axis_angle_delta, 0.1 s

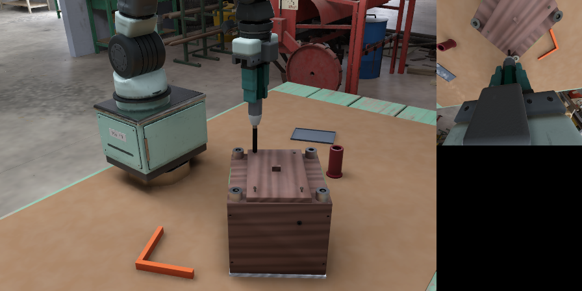R 397 -30 342, 1 -1 -100, -1 -100 1, 29. Camera 890 -694 634, -61 66 -45, 75 66 -4

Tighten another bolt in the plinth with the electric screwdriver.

position: -0.1 0.1 -0.6; rotation: 0.93 0.31 -0.18 0.5; gripper: 0.0
